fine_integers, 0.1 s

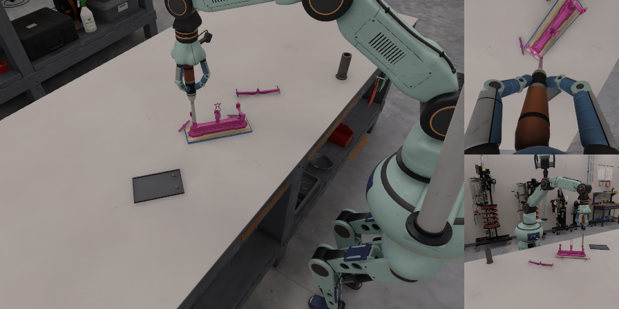R 602 178 229, 1 2 -100, -89 45 0, 22, tips 0 -25 145, 15 7 144, -14 6 144. Base. Camera -13 787 836, 42 -55 -73, -80 -60 -1
60211,17761,22924,-16317,26612,210,2189,0,-2502,14505,1473,681,14369,-1421,643,14367,0,0,0

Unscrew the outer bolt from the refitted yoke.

60213,17758,23624,-14175,27801,185,730,-100,489,12805,-620,-1018,12675,965,-1474,12261,1,0,0
